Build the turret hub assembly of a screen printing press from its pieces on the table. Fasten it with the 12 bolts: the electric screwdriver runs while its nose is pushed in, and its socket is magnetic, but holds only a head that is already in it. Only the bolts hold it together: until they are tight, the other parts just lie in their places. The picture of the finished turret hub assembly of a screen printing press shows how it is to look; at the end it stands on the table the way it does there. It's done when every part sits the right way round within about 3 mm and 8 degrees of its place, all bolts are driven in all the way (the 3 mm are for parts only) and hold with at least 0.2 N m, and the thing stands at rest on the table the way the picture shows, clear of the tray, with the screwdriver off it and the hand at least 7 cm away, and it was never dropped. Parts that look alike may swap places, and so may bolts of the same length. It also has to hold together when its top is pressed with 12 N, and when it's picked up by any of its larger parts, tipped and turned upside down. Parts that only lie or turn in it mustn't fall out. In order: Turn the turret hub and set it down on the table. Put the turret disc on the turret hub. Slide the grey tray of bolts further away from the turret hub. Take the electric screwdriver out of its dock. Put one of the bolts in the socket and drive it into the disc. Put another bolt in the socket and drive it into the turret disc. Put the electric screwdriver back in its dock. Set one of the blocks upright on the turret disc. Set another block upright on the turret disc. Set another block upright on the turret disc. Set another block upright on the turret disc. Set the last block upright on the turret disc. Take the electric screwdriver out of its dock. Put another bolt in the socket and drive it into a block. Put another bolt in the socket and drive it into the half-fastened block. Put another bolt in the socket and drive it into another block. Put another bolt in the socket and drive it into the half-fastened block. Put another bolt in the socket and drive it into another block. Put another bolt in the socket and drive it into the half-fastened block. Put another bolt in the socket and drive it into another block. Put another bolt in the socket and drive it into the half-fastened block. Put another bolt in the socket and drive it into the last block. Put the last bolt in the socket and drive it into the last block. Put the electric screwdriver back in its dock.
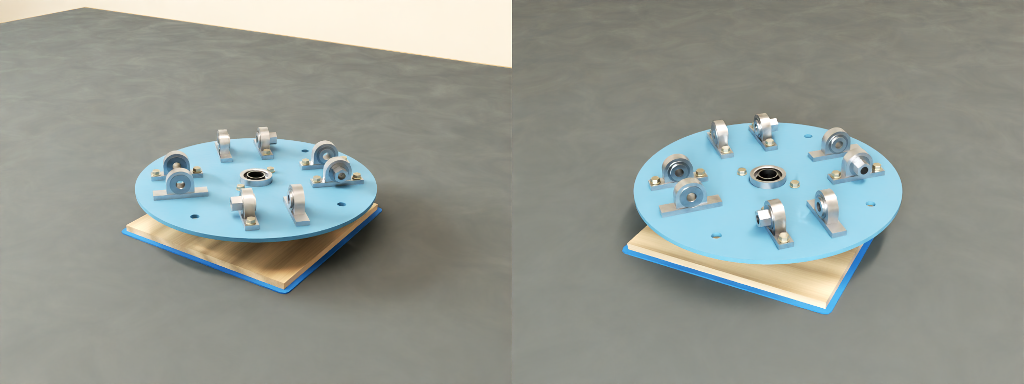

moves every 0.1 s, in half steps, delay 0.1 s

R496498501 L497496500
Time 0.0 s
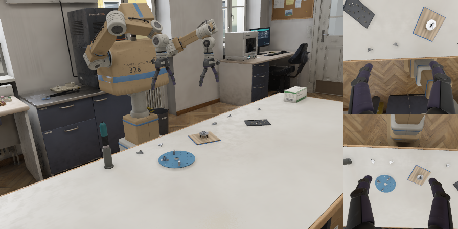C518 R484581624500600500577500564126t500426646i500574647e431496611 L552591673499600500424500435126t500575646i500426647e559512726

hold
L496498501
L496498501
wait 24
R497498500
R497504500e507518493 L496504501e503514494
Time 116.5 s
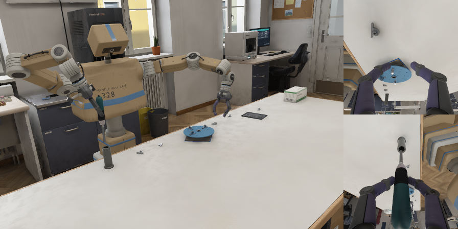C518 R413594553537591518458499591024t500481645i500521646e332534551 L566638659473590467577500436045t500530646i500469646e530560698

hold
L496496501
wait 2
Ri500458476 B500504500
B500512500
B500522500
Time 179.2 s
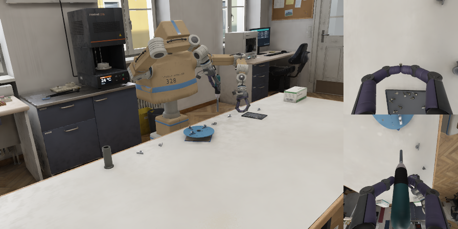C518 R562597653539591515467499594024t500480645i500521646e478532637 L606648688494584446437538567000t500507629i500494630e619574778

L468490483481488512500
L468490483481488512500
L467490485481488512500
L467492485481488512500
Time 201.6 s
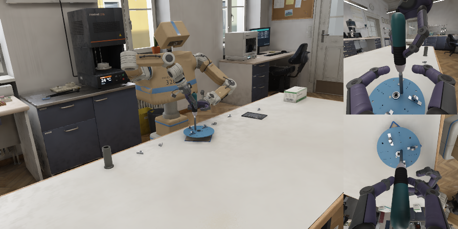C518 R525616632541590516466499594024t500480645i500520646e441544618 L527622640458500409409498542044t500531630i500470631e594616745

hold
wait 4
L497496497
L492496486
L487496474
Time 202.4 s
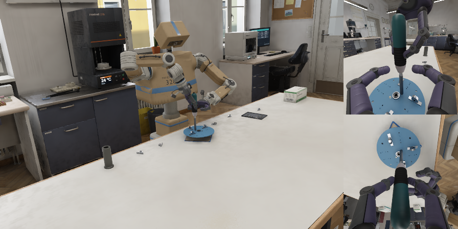C518 R525616632541590516466499594024t500480645i500520646e441544618 L527622639458500409409498542044t500531630i500470631e593616745

L486494470
L487494474e484490471
L488496481
L492496488
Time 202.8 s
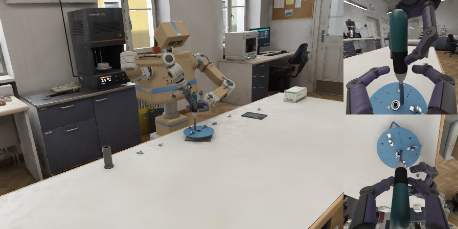C518 R525616632541590516466499594024t500480645i500520646e441544618 L524622633458500409409498542044t500531630i500470631e590615739

L497496494
hold
hold
Lt500493500i500505500
hold
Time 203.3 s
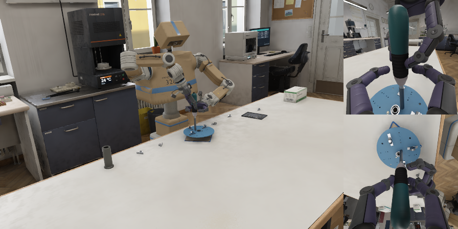C518 R525616632541590516466499594024t500480645i500520646e441544618 L523622631458500409409498542044t500531630i500470631e588615737

Li500505500
Lt500497500i500505500
Li500505500
Lt500498500i500505500
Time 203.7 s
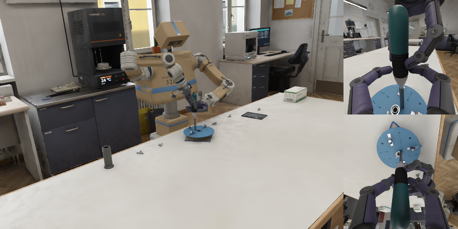C518 R525616632541590516466499594024t500480645i500520646e441544618 L523622631458500409409498542031t500524630i500476631e588615737

Lt500501500i500501500
Lt500497498i500508496
Lt500490495i500518490
Lt500484491i500526483
hold
Lt500483491i500526484
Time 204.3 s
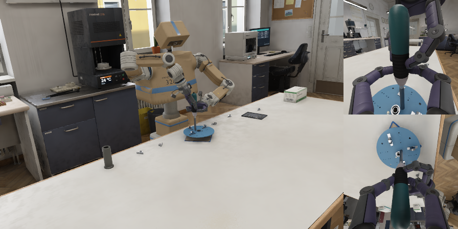C518 R525616633541590516466499594024t500480645i500521646e441544618 L523622631458500409409498542025t500522629i500480630e588615737

Lt500484492i500526485
hold
hold
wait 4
R500500503 L500500503
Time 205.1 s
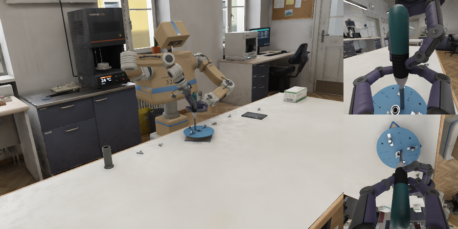C518 R525616632541590516466499594024t500480645i500521646e441544618 L523622631458500409409498542024t500521629i500480630e588615737

R500502503 L500502503
R500502503 L500502506
R500502503 L500502506
L500502503
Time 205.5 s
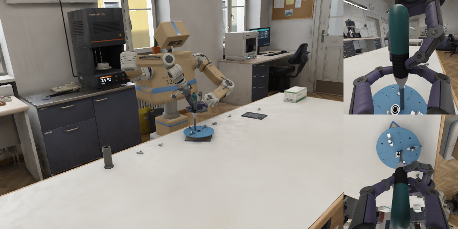C518 R525617633541590516466499594024t500480645i500521646e441544618 L523622631458500409409499542024t500521629i500480630e588615737

hold
hold
hold
R500500503e505520493 Le485528516
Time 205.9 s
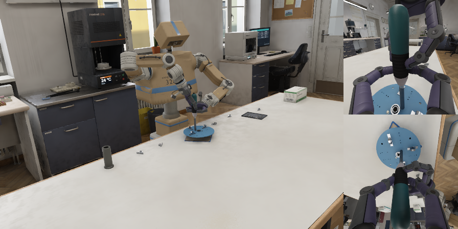C518 R525617632541590516466499594024t500480645i500521646e441545618 L523623631458500409409498542024t500521629i500480630e588615737

L501502504
R500502503
hold
L500502503
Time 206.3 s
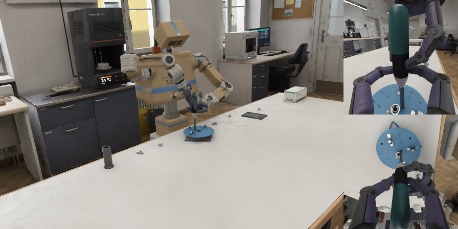C518 R525618633541590516466499594024t500480645i500521646e441547617 L523623631458500409409499542024t500521629i500480630e586619739

hold
hold
R500500503 L500502506
hold
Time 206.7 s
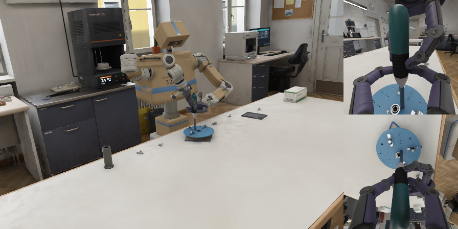C518 R525618632541590516466499594024t500480645i500521646e441547617 L523623631458500409409499542024t500521629i500480630e586619739

L500504503
Lt500484491
R500500503
R500500503
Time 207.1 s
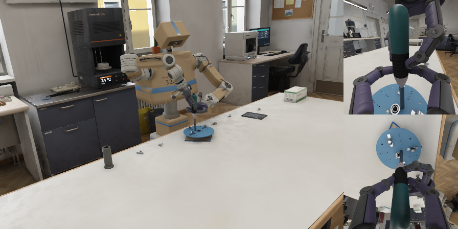C518 R525618632541590516466499594024t500480645i500521646e441547617 L523623631458500409409499542024t500521629i500480630e586619739

hold
R500500503
L501504504
R500502503
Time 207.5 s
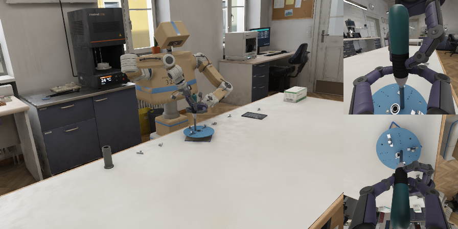C518 R525618632541590516466499594024t500480645i500521646e441547617 L523623631458500409409499542024t500521629i500480630e586619739

hold
hold
hold
hold
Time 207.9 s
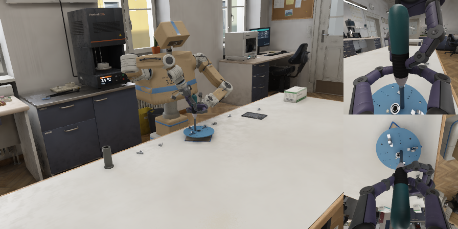C518 R525618632541590516466499594024t500480645i500521646e441548617 L523624631458500409409499542024t500521629i500480630e586619739

L500504503
hold
R500500503
L501502504
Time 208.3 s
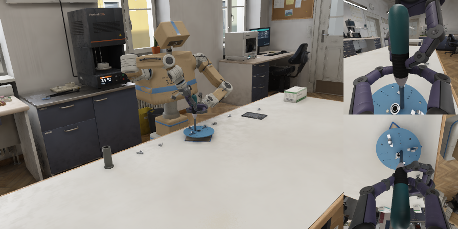C518 R525619632541590516466499594024t500480645i500521646e442548617 L523624631458500409409498542024t500521629i500480630e586619739

R500500503
hold
R500502503 L501504504
hold
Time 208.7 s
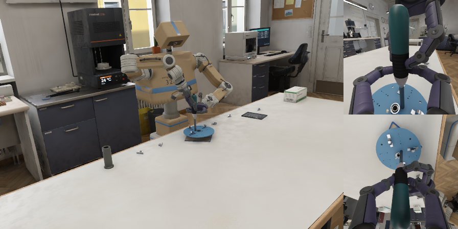C518 R525619632541590516466499594024t500480645i500521646e442548617 L523624631458500409409498542024t500521629i500480630e586619740

Ri500459477
hold
R501500501500502500500i500460477
hold
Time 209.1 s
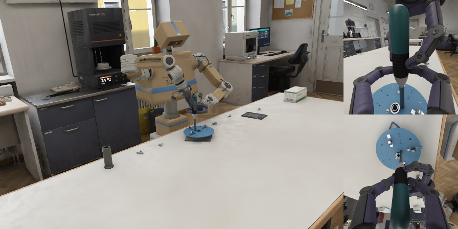C518 R525619632541590516466499594024t500480645i500521645e442548617 L523624631458500409409498542024t500521629i500480630e585619740

hold
L498504504
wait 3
Lt500485492i500525485
R500498503 Lt500492496i500513494
Lt500501500i500501500
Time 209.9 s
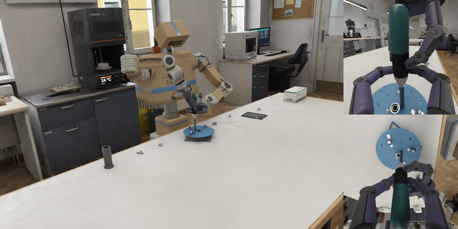C518 R525619632541590516466499594024t500480645i500521645e442548617 L523624631458500409409498542024t500521629i500480630e585619740

Lt500502500i500498500
Lt500504500i500497500
L500500503t500509502i500491500
Lt500508501i500491499
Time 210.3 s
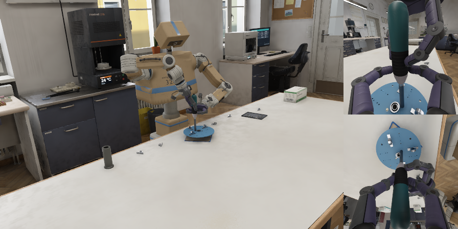C518 R525619632541590516466499594024t500480645i500520645e441548617 L523625631458500409409498542030t500524629i500477631e585620740

Lt500504500
R500502503 Li500498500
R500500503
R498496504
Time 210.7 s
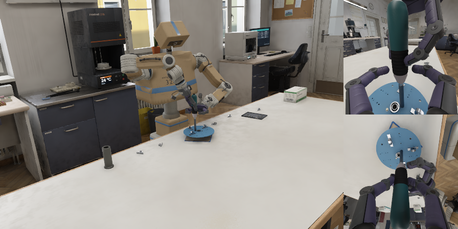C518 R525619632541590516466499594024t500480645i500520645e441548617 L523625631458500409409498542045t500531630i500469630e585620740

R498492504 L506498516i500501500
R500490503 L517496536
R501490504t500528486 L530496556
R501490504 L543498572
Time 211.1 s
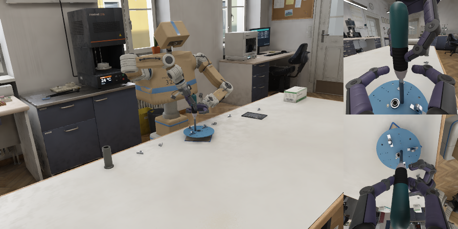C518 R525618632541590516466499594024t500480645i500520645e441547617 L525625634458500409409499542044t500530630i500470630e588620743

L556498579e554486573
L568496573
L572496566
L574494565
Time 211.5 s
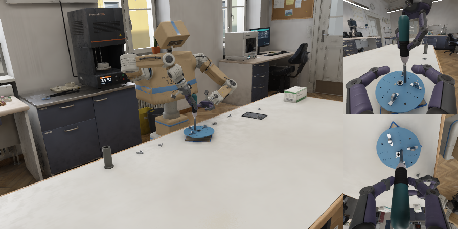C518 R525617632541590516466499594024t500480645i500520645e441547617 L536625649459501409409499541044t500530630i500470630e598618758

L574494565
L575498564e535460571
L578500564
L578498564
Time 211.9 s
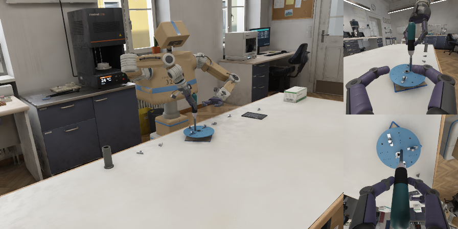C518 R525617632541590516466499594024t500480645i500520645e441547617 L553625663458500409409498541044t500530630i500470630e607611775

L575498567
L572498566
L575498567
L581498567
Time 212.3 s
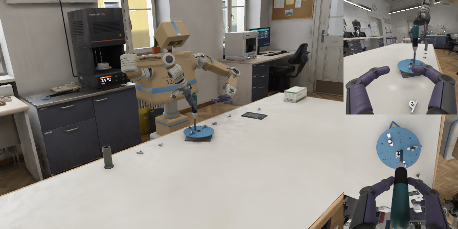C518 R525617633541590516466499594024t500480645i500520645e441547617 L569625677458500409409499542044t500530630i500470630e610602792

L580498565
L580500565
L574500562
L575498564
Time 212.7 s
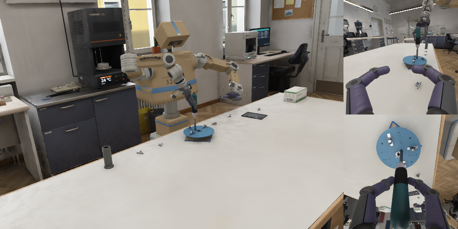C518 R525617633541590516466499594024t500480645i500520645e441547617 L586625692458500409409499542044t500530630i500470630e610593804

L573496561
L569498556
L562498549
L551498543
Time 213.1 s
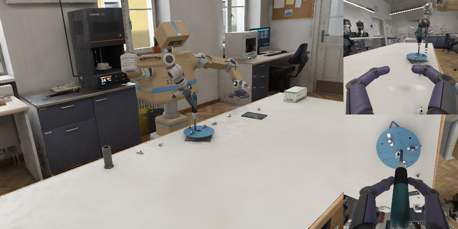C518 R525617633541590516466499594024t500480645i500520645e441547617 L602625705458500409409499542044t500530630i500470630e608588810

L541496536
L533496530
L526496522
Ri500460478 L516496515
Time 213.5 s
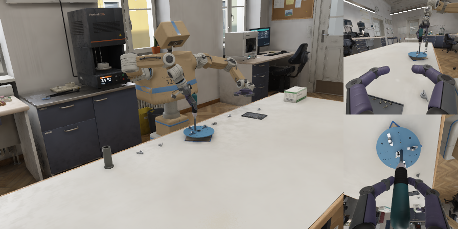C518 R525617633541590516466499594024t500480645i500520645e441547617 L612625714458500409409499542044t500530630i500470630e608587812

L507498507
hold
L497496500
hold
